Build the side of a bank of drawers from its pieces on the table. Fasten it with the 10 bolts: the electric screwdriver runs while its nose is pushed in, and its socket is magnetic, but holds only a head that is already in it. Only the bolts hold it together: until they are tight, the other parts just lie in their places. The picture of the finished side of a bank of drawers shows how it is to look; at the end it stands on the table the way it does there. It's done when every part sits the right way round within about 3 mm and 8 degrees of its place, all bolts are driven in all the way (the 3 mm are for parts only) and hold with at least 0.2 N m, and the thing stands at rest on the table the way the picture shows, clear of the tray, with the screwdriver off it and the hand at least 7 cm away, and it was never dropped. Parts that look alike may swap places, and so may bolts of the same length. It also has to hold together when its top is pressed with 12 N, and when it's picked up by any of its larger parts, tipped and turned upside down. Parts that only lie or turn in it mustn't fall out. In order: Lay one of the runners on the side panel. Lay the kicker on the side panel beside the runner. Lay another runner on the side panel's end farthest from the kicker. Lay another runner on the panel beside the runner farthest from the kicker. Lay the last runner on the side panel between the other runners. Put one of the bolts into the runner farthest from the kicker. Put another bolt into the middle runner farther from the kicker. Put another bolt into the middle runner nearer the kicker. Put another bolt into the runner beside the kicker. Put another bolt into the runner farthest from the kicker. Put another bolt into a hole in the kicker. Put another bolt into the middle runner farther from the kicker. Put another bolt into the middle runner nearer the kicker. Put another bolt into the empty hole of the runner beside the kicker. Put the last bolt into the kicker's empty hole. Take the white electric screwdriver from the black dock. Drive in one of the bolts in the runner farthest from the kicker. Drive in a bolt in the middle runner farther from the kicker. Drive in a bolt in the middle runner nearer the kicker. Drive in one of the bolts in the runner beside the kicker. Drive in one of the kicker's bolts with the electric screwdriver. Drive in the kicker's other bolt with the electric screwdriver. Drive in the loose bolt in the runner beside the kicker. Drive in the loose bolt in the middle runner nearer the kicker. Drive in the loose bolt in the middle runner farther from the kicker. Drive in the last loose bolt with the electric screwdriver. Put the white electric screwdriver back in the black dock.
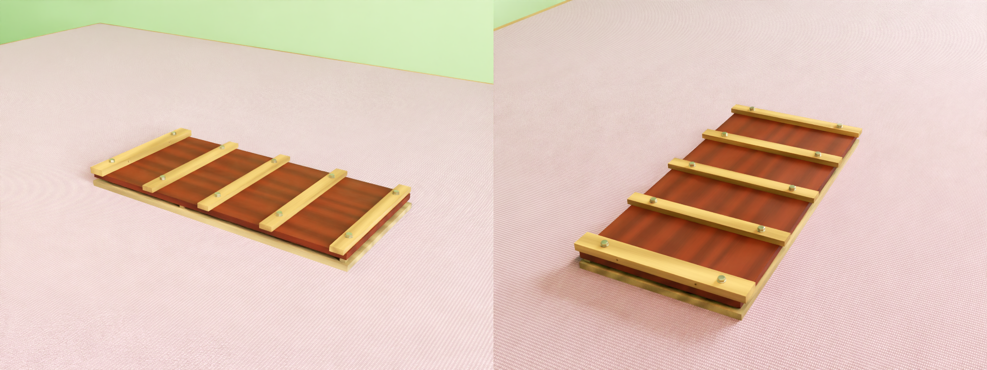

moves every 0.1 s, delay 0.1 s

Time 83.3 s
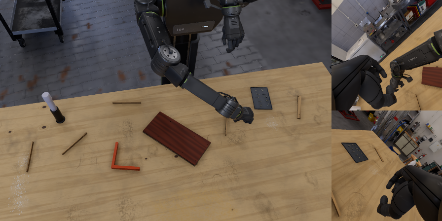C557 R582757403510599503596489527009t514524590i515554591m506537563r492534555l482533550e497691429 L553677430500600500481500598011t514477590i514444592m505464562r491466555l482468550e618630483

R492502521503502485500t502515493i503487493r500500497
R491505522503503482500t501510496i501491496m500500497l501500498
R492507522503504480500t499492504i498508505m500500502r500500502l500500502
R493510520503505480500r500500502l500500502
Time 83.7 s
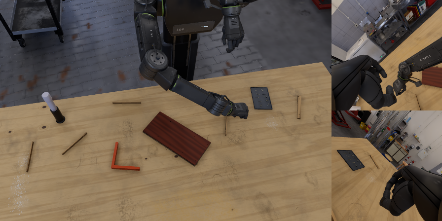C557 R580758410528596505593471524000t515535587i516545587m506537559r492534552l483533548e486695427 L552677430500600500481500598011t514477590i514444592m505464562r491466555l482468550e618630483

R494512517502506480500m500499503
R494514515501508481500m499500501r500500501
R495515513501510481500t500499501
R495517512500513483500
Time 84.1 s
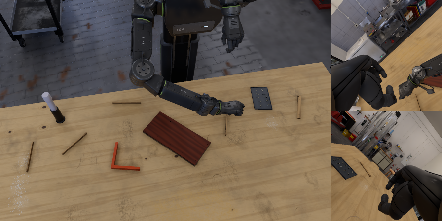C557 R579762416551586504585449516005t514527590i515552591m505537562r492534555l482533550e473710430 L552677430500600500481500598011t514477590i514444592m505464562r491466555l482468550e618630483

R496519512500515485500
R496519512499517489500
R497520511500519492500
R498520510500520497500
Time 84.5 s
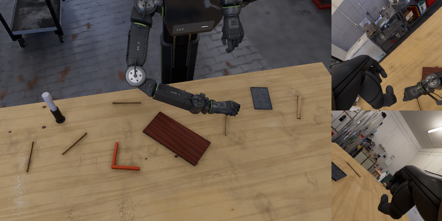C557 R578769419564576493577436501006t514527591i515552591m505537562r492534555l482533550e465728440 L552677430500600500481500598011t514477590i514444592m505464562r491466555l482468550e618630483

R499520509501520501500
R500519509502518506500
R501519508503516510500
R502519507504513514500
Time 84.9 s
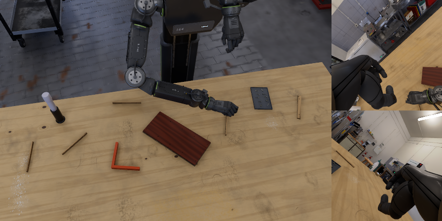C557 R578776422559578479576438482005t514527591i515552591m505537562r492534555l482533550e464735446 L552677430500600500481500598011t514477590i514444592m505464562r491466555l482468550e618630483

R502519506505509517500
R502518505507505519500
R501516504507502520500e534458472
R501515503508498520500
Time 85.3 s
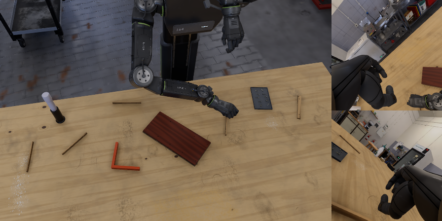C557 R578783424540590480584456469005t514527591i515552591m505537562r492534555l482533550e471727438 L552677430500600500481500598011t514477590i514444592m505464562r491466555l482468550e618630483

R500515502508496520500
R500513502509494518500
R500511501508493516500
R500508501507493512500
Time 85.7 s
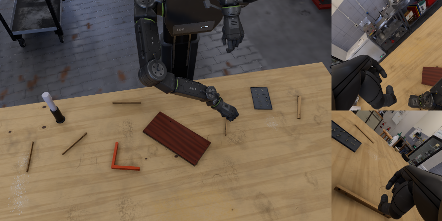C557 R578789425519598491593479471005t514527591i515552591m505537562r492534555l482533550e484712431 L552677430500600500481500598011t514477590i514444592m505464562r491466555l482468550e618631483

R501505500505494509500e528476499
hold
R500500501502498503500
hold
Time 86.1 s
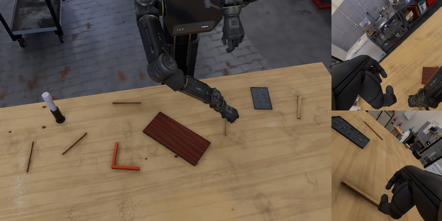C557 R578792425509600497597490476005t514527591i515552591m505537562r492534555l482533550e494703430 L553677430500600500481500598011t514477590i514444592m505464562r491466555l482468550e618630483

hold
hold
hold
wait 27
R499503501
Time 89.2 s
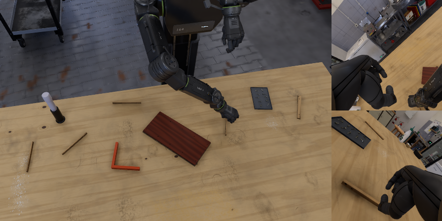C557 R578792425508600498597492476005t514527591i515552591m505537562r492534555l482533550e495702430 L553677430500600500481500598011t514477590i514444592m505464562r491466555l482468550e618630483

R499507502
R499513503e496519504
R498518504499501499500
R498520503
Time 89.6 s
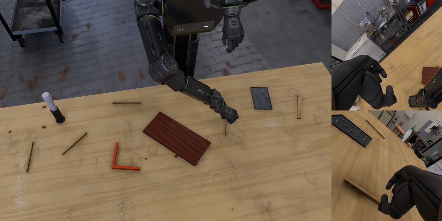C557 R578795426508600498597492476005t514527591i515552591m505537562r492534555l482533550e495704431 L553677430500600500481500598011t514477590i514444592m505464562r491466555l482468550e618630483

R497520502
R498517502
R499513502500500500500
R499509501
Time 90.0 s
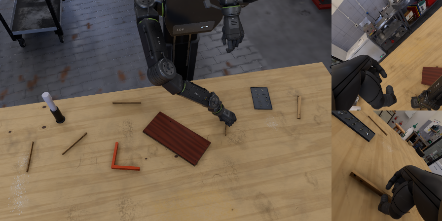C557 R577802426509600498597491476005t514527591i515552591m505537562r492534555l482533550e493713433 L552677430500600500481500598011t514477590i514444592m505464562r491466555l482468550e618631483

R499506501
R499504501
hold
hold
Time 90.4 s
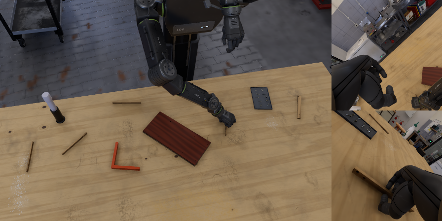C557 R577804426509600498597491476005t514527591i515552591m505537562r492534555l482533550e494715434 L553677430500600500481500598011t514477590i514444592m505464562r491466555l482468550e618631483

Rt500501500i500499500
Rt500505500i500495500
hold
Ri500495500
Rt500503500i500495500
Ri500495500
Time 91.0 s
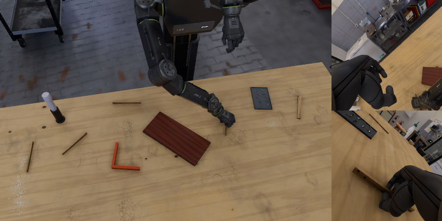C557 R577804426509600498597491476000t514531591i515548592m505537562r492534555l482533550e494715434 L553677430500600500481500598011t514477590i514444592m505464562r491466555l482468550e618631483

Rt500499499i500499499
Rt501502498i501497498r500500499l500500499
Rt501505496i501495496m501500497r500500498l500500498
Rt501506497r500500497l501500498
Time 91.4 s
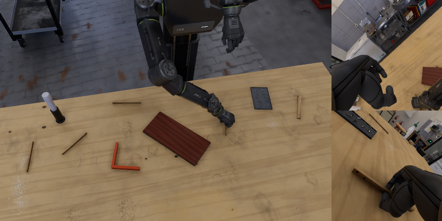C557 R577804426509600498597491476000t514531590i516546592m505537562r492534555l482533550e494715434 L553677430500600500481500598011t514477590i514444592m505464562r491466555l482468550e618631483

Rt501507497i501494497l501500498
Rm500500497r500500498l501500498
Rr500500498l500500498
Rt501506497m500500497r500500498l500500498
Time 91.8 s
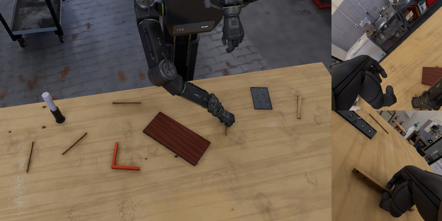C557 R577804426509600498597491476000t514532590i516546591m506537558r492533552l483533547e494715434 L552677430500600500481500598011t514477590i514444592m505464562r491466555l482468550e618631483

Rm500500497r499500498l500500498
Rr499500498
Rm500500498r500501498l500501498
Rm500501498
Rr500501499
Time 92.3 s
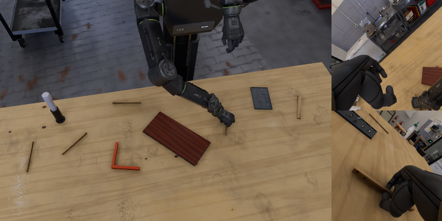C557 R577804426509600498597491476000t514532590i516546591m506537554r492534549l482534544e494715434 L553677430500600500481500598011t514477590i514444592m505464562r491466555l482468550e618631483

Rl500501499
Rr499501499
hold
Rr500501499
Rr500501499
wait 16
Rt501505498
R499498500i501495497
R499496500t501504498
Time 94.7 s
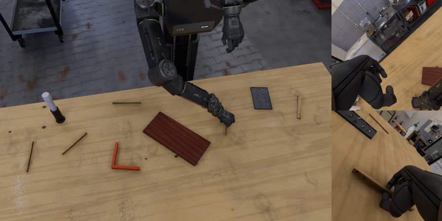C557 R577804426509600498597491476000t514532590i516546592m506538553r491536547l482535543e494715434 L553677430500600500481500598011t514477590i514444592m505464562r491466555l482468550e618631483

R499491500
R499486501i501496498
R497481500
R495477498499501500500
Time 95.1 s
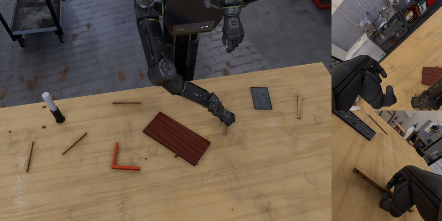C557 R577802426509600498597491476000t515531590i516545591m506538553r491536547l482535543e493713433 L553677430500600500481500598011t514477590i514444592m505464562r491466555l482468550e618631483

R487476492499503499500m500500501r500500501
R478477487498505499500l500500501
R466481480498508499500
R457485473497510498500
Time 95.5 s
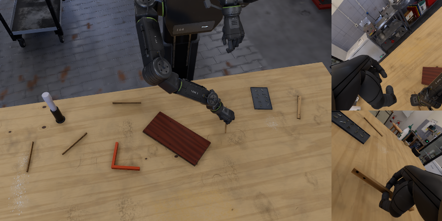C557 R573794423509599496596490473000t515531590i516545591m506538553r492536547l482535543e487708430 L553677430500600500481500598011t514477590i514444592m505464562r491466555l482468550e618631483

R450490468498512498500
R447493466499513499500
R447495464500514500500
R448496464501514500500
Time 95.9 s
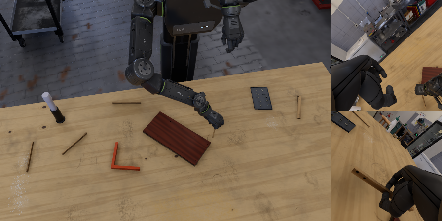C557 R557789413510599492591487460000t515531590i516545591m506538554r492536548l482535543e469708429 L552677430500600500481500598011t514477590i514444592m505464562r491466555l482468550e618631483

R449497464502514500500
R450499465502514501500
R456503470503512501500e482490502
R465508476503510501500
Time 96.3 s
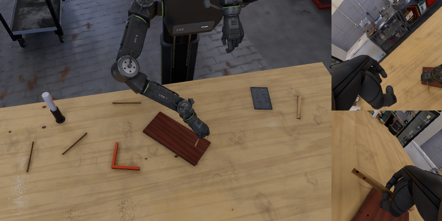C557 R538788399509599492582488444000t515531590i516545591m506538554r492536548l482535543e456705431 L552677430500600500481500598011t514477590i514444592m505464562r491466555l482468550e618631483

R477513484502507501500
R486517490
R493517496500502501500
R498514500
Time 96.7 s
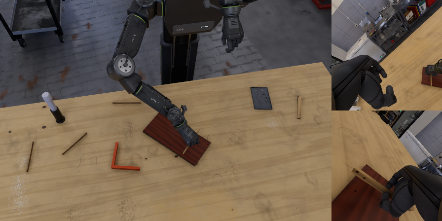C557 R528793392507600494577491436000t515531590i516545591m506538554r492536548l482535543e453705432 L552677430500600500481500598011t514477590i514444592m505464562r491466555l482468550e618631483

R499509501
hold
R500501501
hold
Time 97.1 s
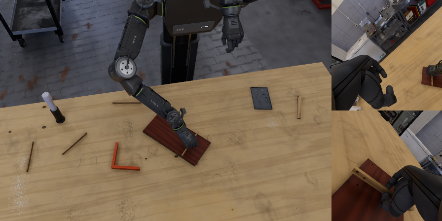C557 R527797392507600494576491436000t515531590i516545591m506538554r492536548l482535543e454708432 L552677430500600500481500598011t514477590i514444592m505464562r491466555l482468550e618631483

hold
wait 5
Rt501503499
hold
hold
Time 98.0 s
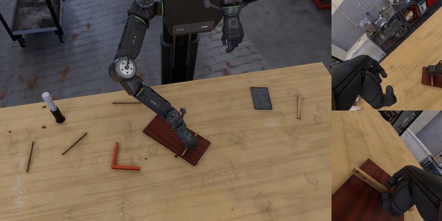C557 R528797392507600494576491436000t515531590i516545591m506538554r492536548l482535543e454709432 L552677430500600500481500598011t514477590i514444592m505464562r491466555l482468550e618631483

Ri500497498
hold
hold
hold
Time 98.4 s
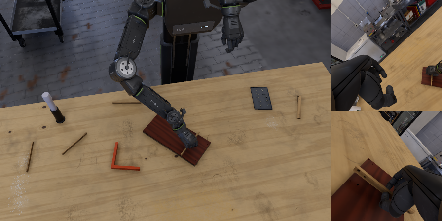C557 R528797392507600494576491436000t515531590i516545591m506538554r492536548l482535543e454709432 L552677430500600500481500598011t514477590i514444592m505464562r491466555l482468550e618631483

Rt501504498i501496498
hold
hold
Rt500504498
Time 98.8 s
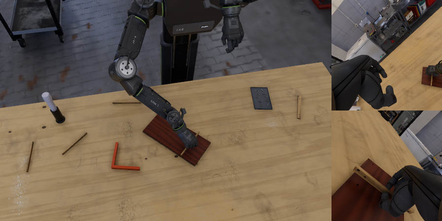C557 R528797392507600494576491436000t515531590i516545591m506538554r492536548l482535543e454709432 L552677430500600500481500598011t514477590i514444592m505464562r491466555l482468550e618631483

hold
hold
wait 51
R500501501
R500503501
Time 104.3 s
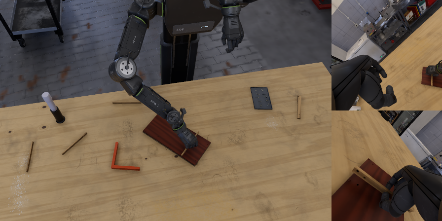C557 R528797392507600494576491436000t515531590i516545591m506538554r492536548l482535543e454709432 L552677430500600500481500598011t514477590i514444592m505464562r491466555l482468550e618631483

R501505500499501501500
R501506500
R501506500
R501505501499500500500
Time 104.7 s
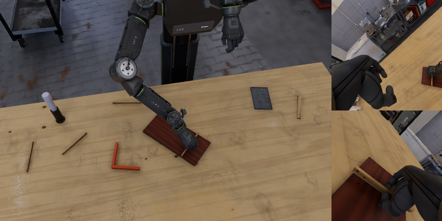C557 R528799392506600494576491435000t515531590i516545591m506538554r492536548l482535543e455710433 L552677430500600500481500598011t514477590i514444592m505464562r491466555l482468550e618631483

hold
R500502501
hold
Rt501504498
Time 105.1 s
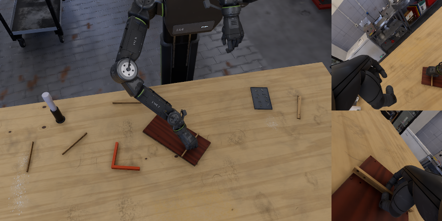C557 R528800392506600493576491435000t515531590i516545591m506538554r492536548l482535543e455712433 L552677430500600500481500598011t514477590i514444592m505464562r491466555l482468550e618631483

hold
hold
hold
hold
hold
hold
hold
hold
hold
hold
hold
Rt501504499
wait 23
Rt500503499i500498499
Rt500501500i500499500
Rt500499500i500501500
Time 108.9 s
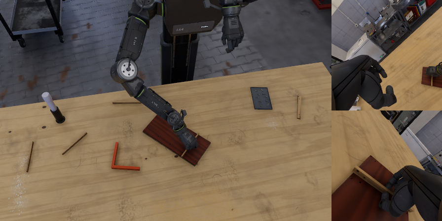C557 R528800392506600493576491435000t515531590i516545592m506538554r492536548l482535543e455712433 L552677430500600500481500598011t514477590i514444592m505464562r491466555l482468550e618631483

Rt500498500i500502500
Rt500497500i500502500
Rt500497500i500503500
Rt500492501i499508500m500499502r500500501l500500501
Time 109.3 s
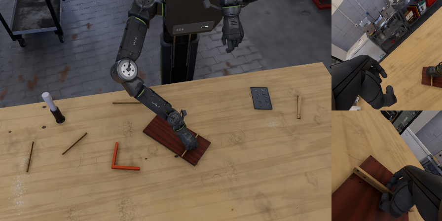C557 R528800391506600493576491435000t515530590i516547592m506538554r492536548l482535543e455712433 L552677430500600500481500598011t514477590i514444592m505464562r491466555l482468550e618631483

Rt500489502i499509500m500499505r500498503l501498502
Rt500489502i499506500m500499506r500497503l501498503
Rt499491501m500500505r500498503l500499502
Rm499500504r500499503l500500502
